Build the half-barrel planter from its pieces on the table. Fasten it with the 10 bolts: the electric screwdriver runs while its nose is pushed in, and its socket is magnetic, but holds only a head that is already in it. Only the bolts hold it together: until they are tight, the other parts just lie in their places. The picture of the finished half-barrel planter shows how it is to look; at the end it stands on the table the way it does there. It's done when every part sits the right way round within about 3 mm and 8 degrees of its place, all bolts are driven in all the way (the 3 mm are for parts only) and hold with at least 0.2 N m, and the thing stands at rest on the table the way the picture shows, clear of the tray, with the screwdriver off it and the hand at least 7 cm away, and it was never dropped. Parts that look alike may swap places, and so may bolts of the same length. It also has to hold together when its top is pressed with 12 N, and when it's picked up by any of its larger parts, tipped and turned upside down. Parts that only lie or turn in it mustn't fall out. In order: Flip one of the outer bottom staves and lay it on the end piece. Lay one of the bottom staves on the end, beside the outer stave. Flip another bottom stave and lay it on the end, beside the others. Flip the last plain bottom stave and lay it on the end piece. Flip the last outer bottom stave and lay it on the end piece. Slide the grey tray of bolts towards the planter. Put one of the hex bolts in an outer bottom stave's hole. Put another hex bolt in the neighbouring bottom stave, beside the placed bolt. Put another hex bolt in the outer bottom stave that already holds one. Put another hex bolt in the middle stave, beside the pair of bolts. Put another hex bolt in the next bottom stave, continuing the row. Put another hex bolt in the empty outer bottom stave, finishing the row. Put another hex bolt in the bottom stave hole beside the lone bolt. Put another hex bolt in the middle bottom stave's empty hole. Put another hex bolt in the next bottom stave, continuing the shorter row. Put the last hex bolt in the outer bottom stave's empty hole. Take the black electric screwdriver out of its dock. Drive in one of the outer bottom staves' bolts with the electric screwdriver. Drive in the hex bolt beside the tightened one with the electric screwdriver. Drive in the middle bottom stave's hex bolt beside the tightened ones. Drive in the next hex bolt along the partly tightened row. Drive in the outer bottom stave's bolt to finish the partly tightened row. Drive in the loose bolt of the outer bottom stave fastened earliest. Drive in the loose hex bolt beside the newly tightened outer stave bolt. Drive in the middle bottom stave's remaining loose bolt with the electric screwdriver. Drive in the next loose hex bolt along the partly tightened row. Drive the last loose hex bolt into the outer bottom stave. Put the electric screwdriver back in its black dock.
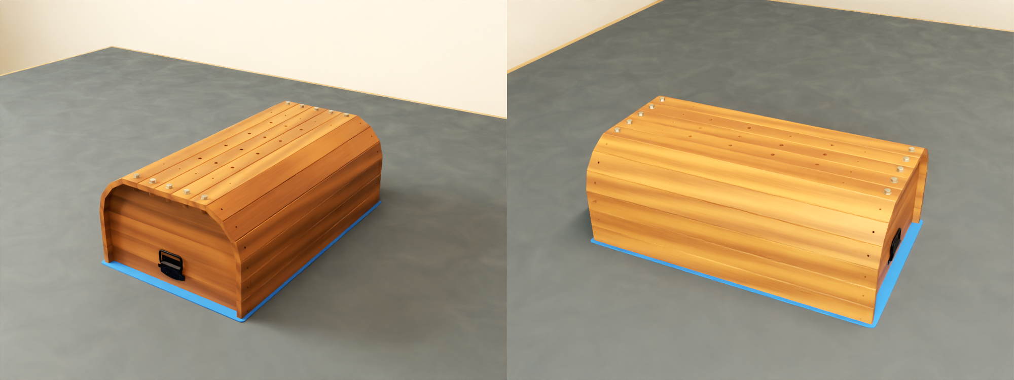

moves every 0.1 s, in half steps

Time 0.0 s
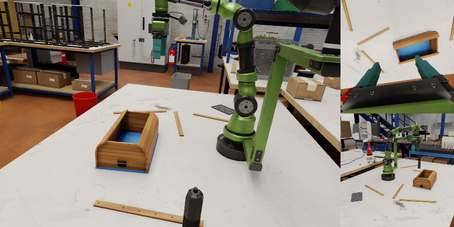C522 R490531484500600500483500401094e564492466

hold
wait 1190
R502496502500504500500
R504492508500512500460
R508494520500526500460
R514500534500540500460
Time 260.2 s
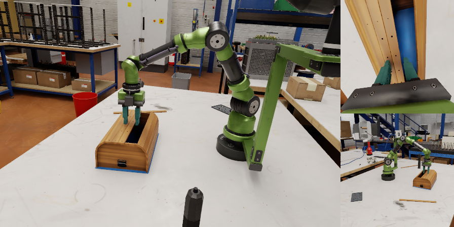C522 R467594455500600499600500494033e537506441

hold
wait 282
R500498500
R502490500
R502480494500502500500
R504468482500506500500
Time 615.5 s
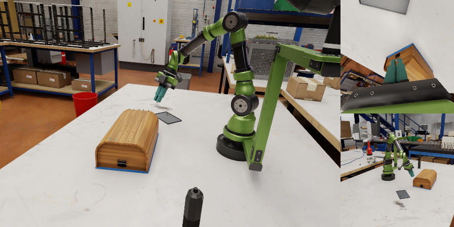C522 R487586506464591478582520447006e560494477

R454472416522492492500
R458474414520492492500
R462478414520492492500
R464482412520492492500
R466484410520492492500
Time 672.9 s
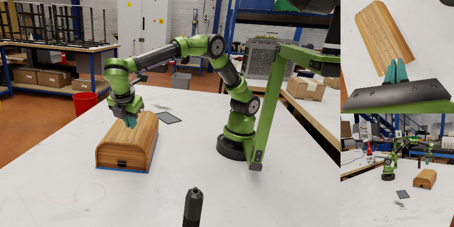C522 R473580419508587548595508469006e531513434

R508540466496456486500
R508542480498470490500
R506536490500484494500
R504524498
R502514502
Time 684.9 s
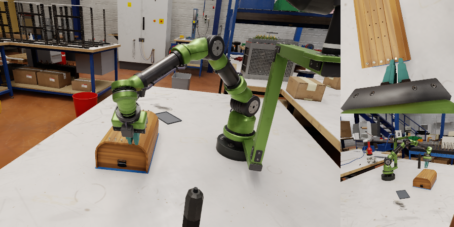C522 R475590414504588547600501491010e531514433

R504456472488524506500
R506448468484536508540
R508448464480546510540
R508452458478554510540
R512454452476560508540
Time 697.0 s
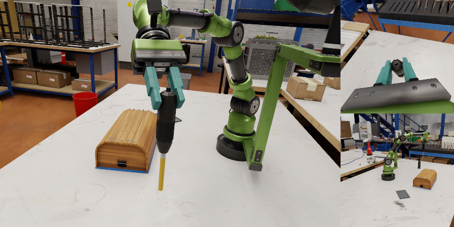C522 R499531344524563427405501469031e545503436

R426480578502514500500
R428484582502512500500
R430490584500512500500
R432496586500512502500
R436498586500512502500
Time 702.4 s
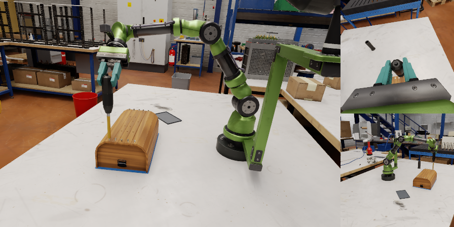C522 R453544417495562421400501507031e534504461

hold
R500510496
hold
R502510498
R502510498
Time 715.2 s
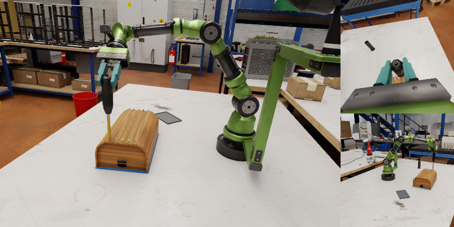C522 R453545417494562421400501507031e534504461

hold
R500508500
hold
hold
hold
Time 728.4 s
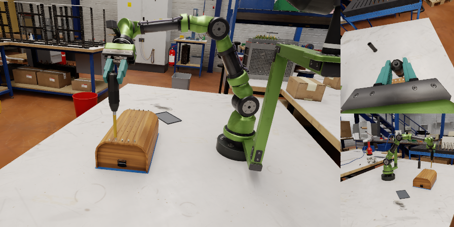C522 R459541415494562422400501508031e540500461

R500508514
R500510514
R500510510500500502500
R500508504
R500504502
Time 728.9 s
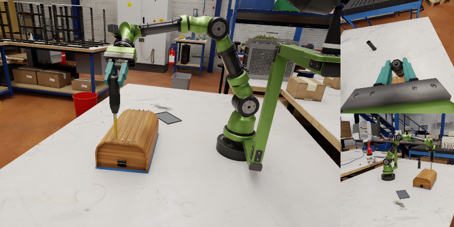C522 R459544417493562422400500508031e540500461

R500502500
hold
R500502498
R498502498
hold
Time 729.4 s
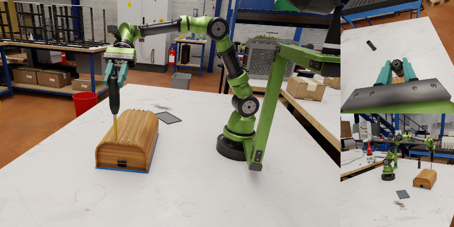C522 R459544417494562422400500508031e540500461

R500502500
R500504500
R500506500
hold
R500506500
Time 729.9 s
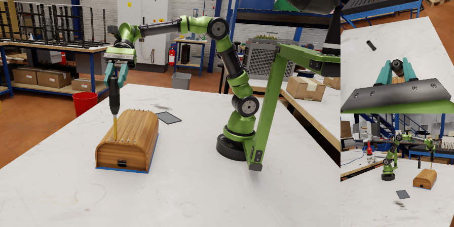C522 R459545417494562422400500508031e540500461

hold
R500506500
R500508500
hold
R500508500
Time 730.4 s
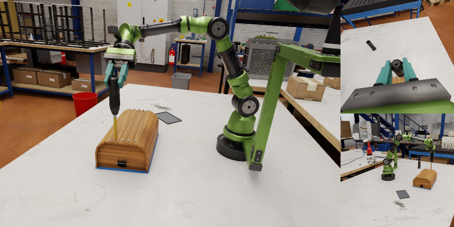C522 R459545417493562422400500508031e540500461

hold
R500508500
hold
hold
R500508500
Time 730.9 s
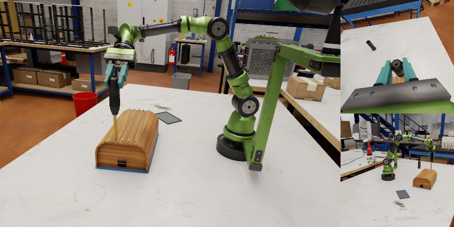C522 R459545417493562422400500508031e540500461

hold
R500510500
hold
hold
hold
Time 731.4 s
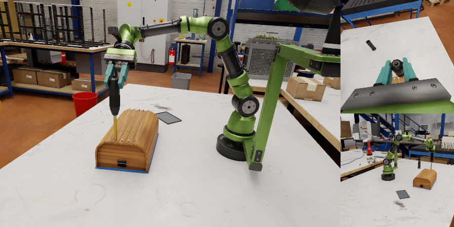C522 R459545417493562421400500508031e540500461

hold
hold
hold
hold
hold
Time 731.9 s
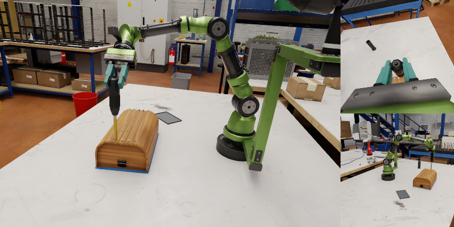C522 R459545417493562421400500508031e540500461

hold
hold
R500506498
hold
hold
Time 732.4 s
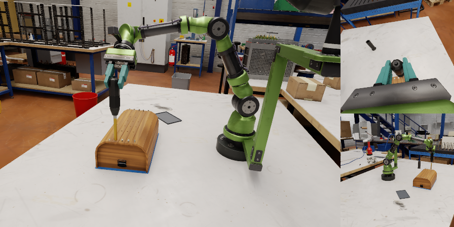C522 R459545417493562422400500508031e540500461

R500508500
hold
hold
hold
R498508500
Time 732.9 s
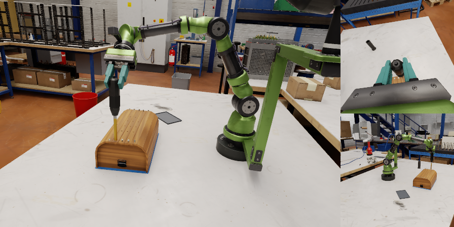C522 R459546417493562422400500508031e540500461

hold
hold
hold
R500508500
hold
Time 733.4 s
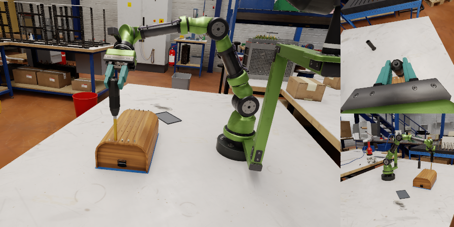C522 R459546417493562422400500508031e540500461

hold
hold
hold
hold
hold
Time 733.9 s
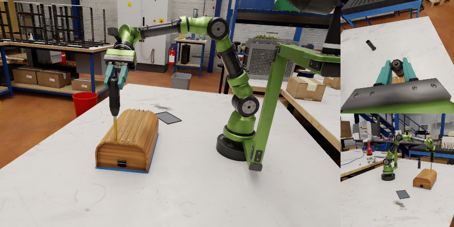C522 R459546417493562422400500508031e540500461

R498508500
hold
R500508500
hold
hold
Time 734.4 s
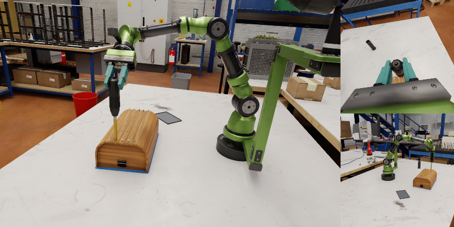C522 R459546417494562421400500507031e540500461

hold
hold
R500508500500502500500
hold
hold
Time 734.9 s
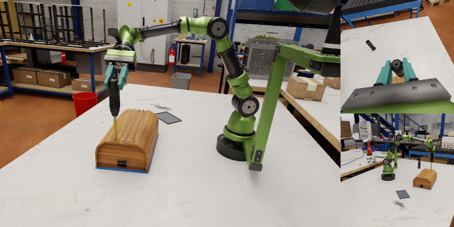C522 R459546417493561421400500509031e540500461

hold
R500510498
hold
hold
hold
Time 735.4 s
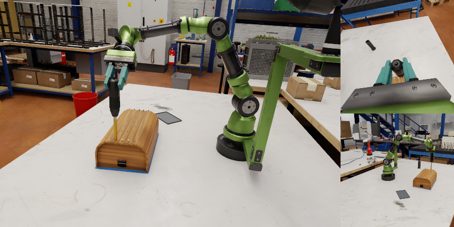C522 R459546417493562422400500509031e540500461

hold
hold
hold
hold
hold
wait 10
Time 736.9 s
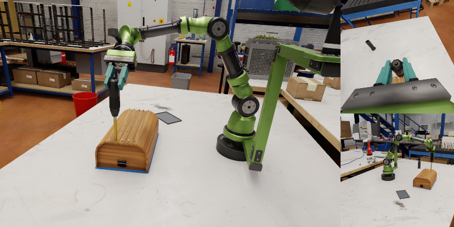C522 R459546417493562422400500509031e540500461

hold
hold
hold
hold
hold
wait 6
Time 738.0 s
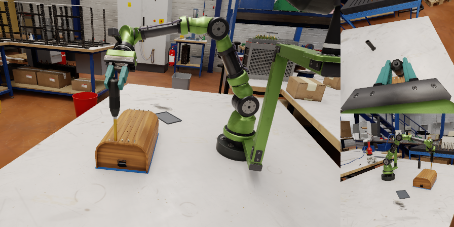C522 R459546417493562422400500509031e540500461

hold
hold
hold
hold
hold
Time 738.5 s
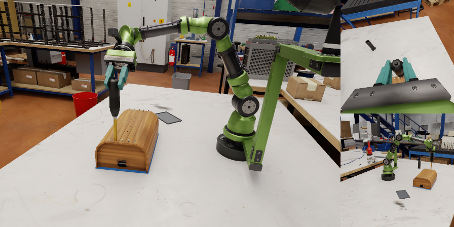C522 R459546417493562422400500509031e540500461

hold
hold
hold
hold
hold
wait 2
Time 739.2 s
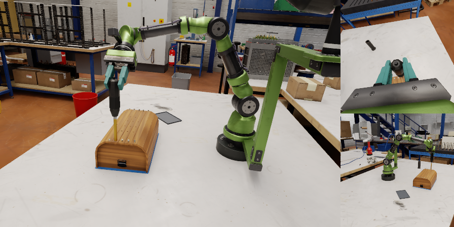C522 R459546417493562422400500509031e540500461

hold
hold
hold
hold
hold
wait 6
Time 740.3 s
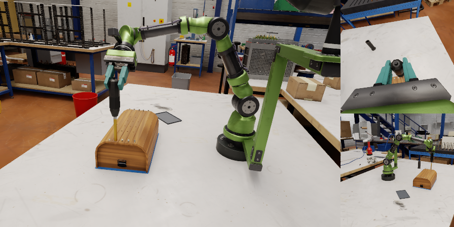C522 R459546417493562422400500509031e540500461

hold
hold
hold
hold
hold
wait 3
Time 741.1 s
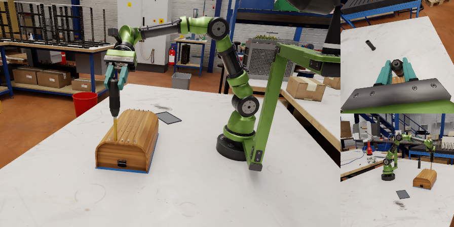C522 R459546417493562422400500509031e540500461

hold
hold
hold
hold
hold
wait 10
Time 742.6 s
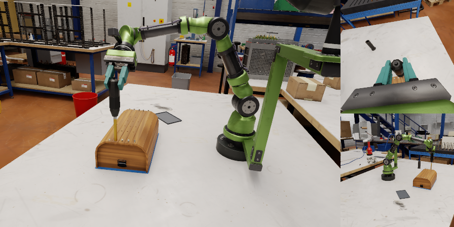C522 R459546417493562422400500509031e540500461

hold
hold
hold
hold
hold
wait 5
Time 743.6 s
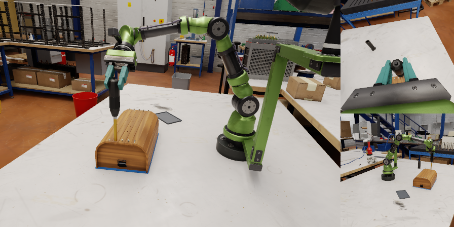C522 R459546417493562422400500509031e540500461

hold
hold
hold
hold
hold
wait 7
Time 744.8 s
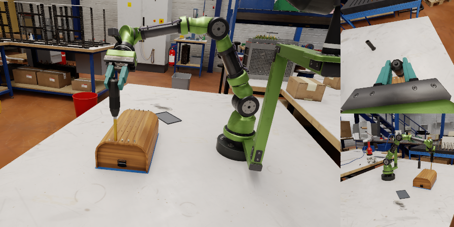C522 R459546417493562422400500509031e540500461

hold
hold
hold
hold
hold
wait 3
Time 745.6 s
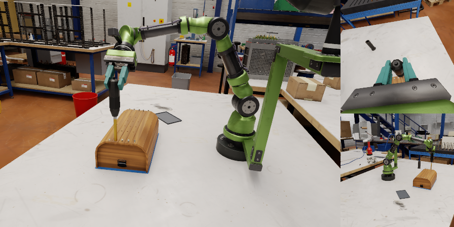C522 R459546417493562422400500509031e540500461

hold
hold
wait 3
R500506500
R500498500
R502490500
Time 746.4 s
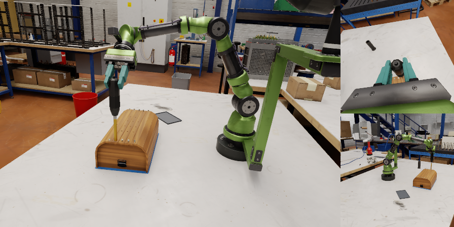C522 R459546417493561421400500509031e540500461

R508482498
R516476498
R526482498
R526498498
R518502498
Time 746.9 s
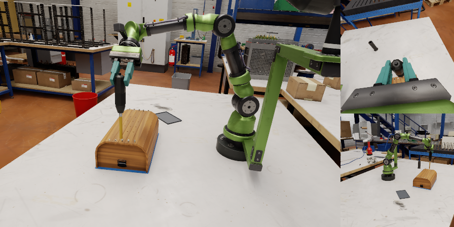C522 R464543416493562422400500509031e545498461

hold
R502498500
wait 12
R500500500
hold
R500502500
R500502500
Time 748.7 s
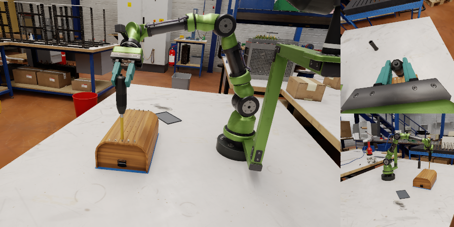C522 R464544416493562422400500509031e546497461

R500502500
R498502500
hold
R498502500
R500504500
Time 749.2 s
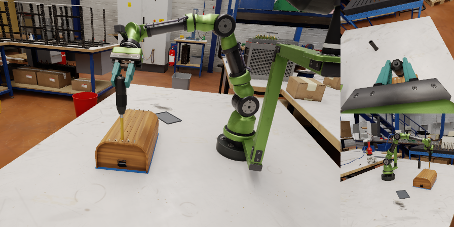C522 R464544416493562422400501509031e545498461

R500506500
hold
R500506500
R500508502
hold
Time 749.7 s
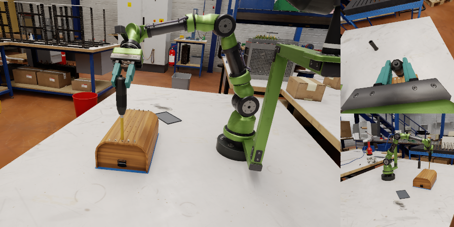C522 R464544416493561421400500509031e545497461

R498508500
hold
hold
R500506498
R500508500
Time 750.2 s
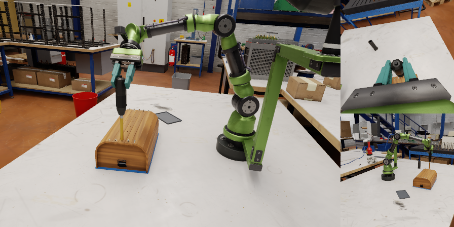C522 R464545416493562422400500509031e545498461

hold
hold
hold
R500508498
hold
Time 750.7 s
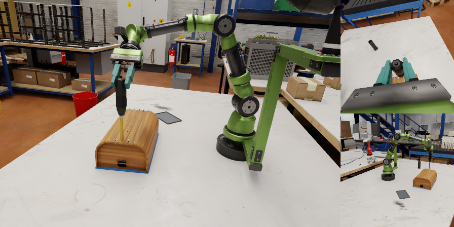C522 R464545416493562422400500509031e545498461

hold
R498508500
hold
hold
hold
